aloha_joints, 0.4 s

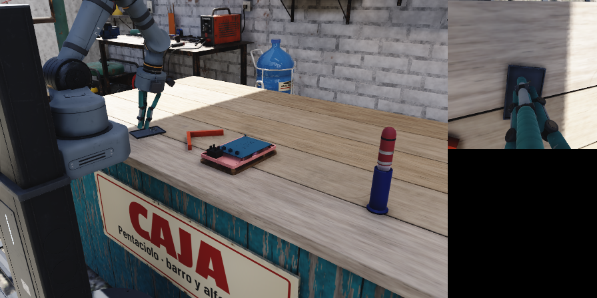R joints -70 70 28 119 4 50 114, 388 211 802, -16 21 -97, -60 75 26, 12. Torso joints 649. Base. Camera -362 -892 1242, 67 63 -38, 68 -73 -2
[-1.225, 1.220, 0.485, 2.085, 0.077, 0.881, 1.998, 0.09, 0.649, 0.000, 0.000, 0.000]

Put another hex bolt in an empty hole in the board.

[-1.132, 1.361, 0.604, 2.011, 0.168, 1.067, 1.144, 0.05, 0.656, 0.000, 0.000, 0.000]
